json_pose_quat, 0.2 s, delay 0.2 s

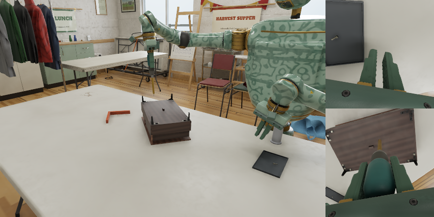R 479 -518 321, 5 12 -99, -60 -79 -12, 34. L 466 37 114, -5 -30 -95, -12 -95 30, 11. Base. Camera 1269 240 515, -70 -61 -36, -65 76 -1
{"right": {"position": [0.479, -0.518, 0.321], "rotation": [0.064, -0.945, 0.320, -0.003], "gripper": 0.034}, "left": {"position": [0.466, 0.037, 0.114], "rotation": [0.152, 0.986, -0.065, -0.017], "gripper": 0.011}, "base": [0.000, 0.000, 0.000]}

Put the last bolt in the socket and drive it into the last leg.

{"right": {"position": [0.479, -0.581, 0.309], "rotation": [0.008, -0.935, 0.355, -0.003], "gripper": 0.000}, "left": {"position": [0.457, 0.076, 0.082], "rotation": [0.073, 0.957, -0.281, 0.006]}}
